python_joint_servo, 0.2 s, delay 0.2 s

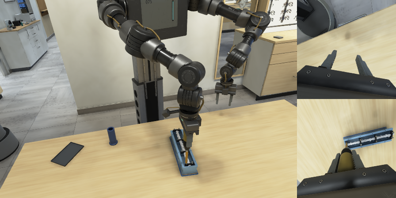R joints 78 2 -111 36 -67 9 57, 642 -155 198, 0 0 -100, -95 31 0, 35. L joints 69 36 -117 103 -54 -24 105, 401 268 116, 0 0 -100, 73 68 0, 60. Torso joints 932. Base. Camera 1123 -507 744, -80 32 -51, 41 91 -7
right.servo_j([1.357, 0.035, -1.933, 0.634, -1.170, 0.160, 0.991])
right.gripper.move(0.035)
left.servo_j([1.207, 0.635, -2.034, 1.790, -0.950, -0.427, 1.839])
left.gripper.move(0.060)
torso.move(0.932)
base.move(0.000, 0.000, 0.000)

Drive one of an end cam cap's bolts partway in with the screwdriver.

right.servo_j([1.351, 0.029, -1.937, 0.621, -1.166, 0.164, 0.987])
right.gripper.move(0.025)
left.servo_j([1.207, 0.633, -2.034, 1.789, -0.951, -0.426, 1.839])
